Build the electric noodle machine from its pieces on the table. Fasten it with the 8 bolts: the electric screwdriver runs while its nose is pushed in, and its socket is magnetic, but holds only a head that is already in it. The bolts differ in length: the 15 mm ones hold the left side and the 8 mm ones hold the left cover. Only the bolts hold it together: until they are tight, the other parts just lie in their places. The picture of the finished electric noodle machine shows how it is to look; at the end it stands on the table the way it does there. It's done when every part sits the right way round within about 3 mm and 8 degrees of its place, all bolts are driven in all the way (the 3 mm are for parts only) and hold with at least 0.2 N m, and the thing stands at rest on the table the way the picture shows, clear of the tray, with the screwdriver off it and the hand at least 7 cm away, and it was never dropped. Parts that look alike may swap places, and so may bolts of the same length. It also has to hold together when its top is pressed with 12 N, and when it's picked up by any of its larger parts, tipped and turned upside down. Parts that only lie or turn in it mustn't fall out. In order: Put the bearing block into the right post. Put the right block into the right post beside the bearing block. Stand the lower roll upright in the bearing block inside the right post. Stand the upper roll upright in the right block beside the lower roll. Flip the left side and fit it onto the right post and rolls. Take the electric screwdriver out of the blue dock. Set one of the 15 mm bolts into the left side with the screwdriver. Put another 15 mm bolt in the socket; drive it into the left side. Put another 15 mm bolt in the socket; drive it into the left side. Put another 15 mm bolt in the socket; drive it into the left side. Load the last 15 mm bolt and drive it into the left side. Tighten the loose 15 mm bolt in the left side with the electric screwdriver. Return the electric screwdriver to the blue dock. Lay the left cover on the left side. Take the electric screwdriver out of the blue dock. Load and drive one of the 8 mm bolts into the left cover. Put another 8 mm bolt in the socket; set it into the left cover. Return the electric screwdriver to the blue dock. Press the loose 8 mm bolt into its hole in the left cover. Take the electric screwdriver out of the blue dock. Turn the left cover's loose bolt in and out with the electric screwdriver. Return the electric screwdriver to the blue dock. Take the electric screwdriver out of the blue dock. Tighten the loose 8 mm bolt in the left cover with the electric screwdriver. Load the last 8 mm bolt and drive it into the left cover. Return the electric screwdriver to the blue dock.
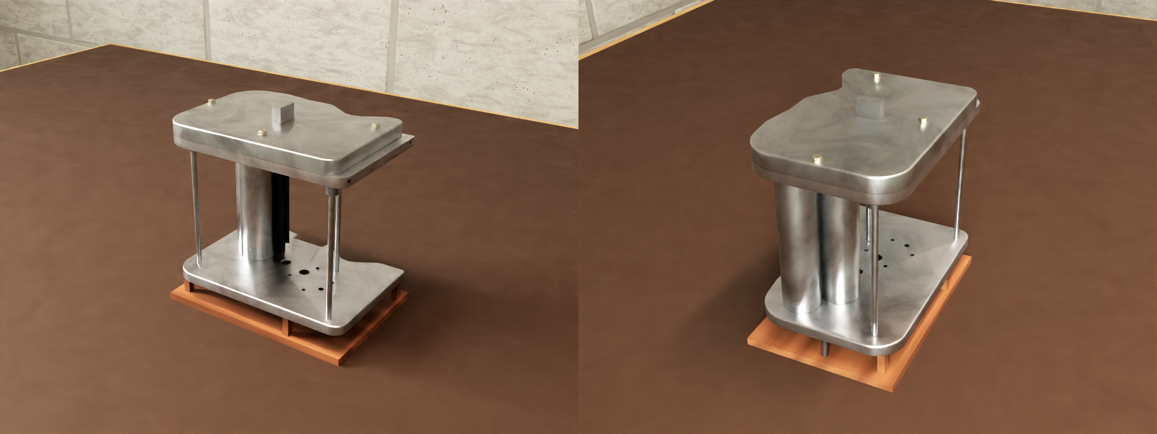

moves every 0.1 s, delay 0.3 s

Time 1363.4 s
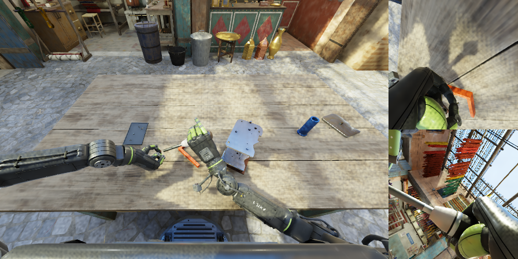C550 R498602336477513596447415499000t515543622i521549625m504545621r488547622l473589609e588622250 L466623326546536581459428556000t518461606i519448608m507455563r490457556l478459551e373563268 E500550

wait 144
Li501506495
hold
hold
hold
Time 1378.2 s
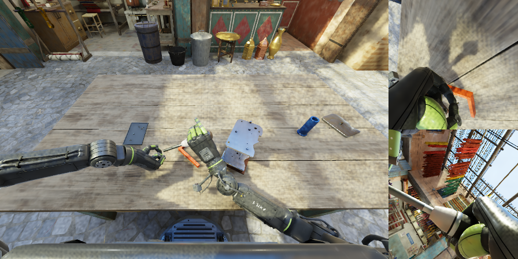C550 R498602336477513596447415499000t515543622i521549625m504545621r488547622l473589609e588622250 L466623326546536581459428556000t518461606i519448608m507455563r490457556l478459551e373564269 E500550

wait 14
L503497498502503500500
L505496497505506500500
L505496498504505501500
L504497499
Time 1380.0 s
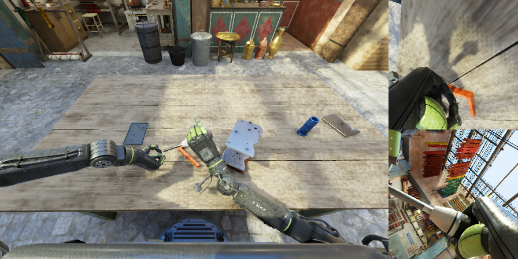C550 R498602336477513596447415499000t515543622i521549625m504545621r488547622l473589609e588622250 L466623326547536581459428556000t518461606i519448608m507455563r490457556l478459551e373564269 E500550

hold
hold
hold
hold
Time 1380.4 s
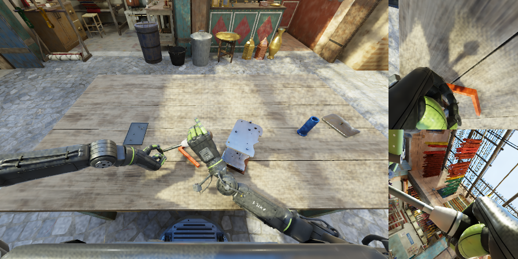C550 R498602336477513596447415499000t515543622i521549625m504545621r488547622l473589609e588622250 L468622326551533580462425555000t518461606i519448608m507455563r490457556l478459551e373563269 E500550

hold
L501499499
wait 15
L501498500
L502498500
L502498500
L502498500
hold
L502498500
